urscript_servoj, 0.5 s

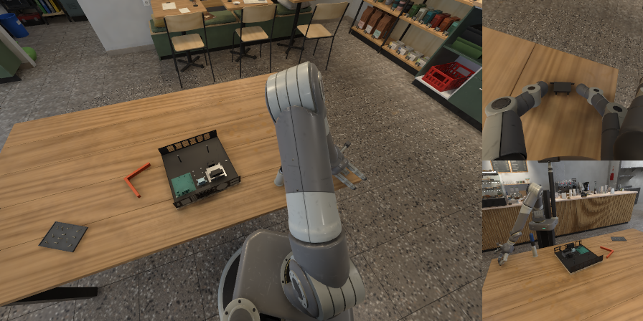R joints -30 48 -42 128 13 -17 136, 590 -185 26, 46 -47 -75, -69 -72 3, 49, tips 0 -38 175, 30 125 157, 0 35 179, -30 125 156. Torso joints 695. Base. Head 12 56. Camera 10 171 792, 55 12 -83, 21 -98 0
servoj([-0.5271, 0.8350, -0.7267, 2.2266, 0.2222, -0.3043, 2.3694])
rq_move(173)
set_thumb([0.000, -0.038, 0.175])
set_index([0.030, 0.125, 0.157])
set_middle([0.000, 0.035, 0.179])
set_ring([-0.030, 0.125, 0.156])
set_torso([0.695])
set_base([0.000, 0.000, 0.0000])
set_head([0.2093, 0.9771])

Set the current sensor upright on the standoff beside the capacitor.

rq_move(200)
set_thumb([0.000, -0.031, 0.175])
set_index([0.030, 0.124, 0.158])
set_middle([0.000, 0.026, 0.178])
set_base([0.000, 0.000, -0.0003])
